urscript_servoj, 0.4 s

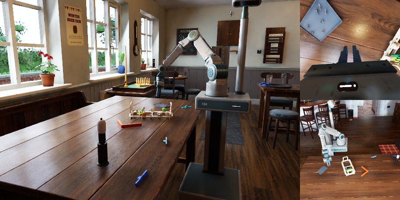R joints 143 45 43 111 -44 33 -8, -88 -481 116, 7 -15 -99, 91 40 0, 14. Torso joints 539. Base. Camera 1695 92 444, -92 -33 -19, -34 94 0
servoj([2.4915, 0.7898, 0.7476, 1.9397, -0.7643, 0.5726, -0.1363])
rq_move(222)
set_torso([0.539])
set_base([0.000, 0.000, 0.0000])

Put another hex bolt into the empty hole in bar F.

servoj([2.3861, 0.6937, 0.4845, 1.9961, -0.6979, 0.3271, 0.2609])
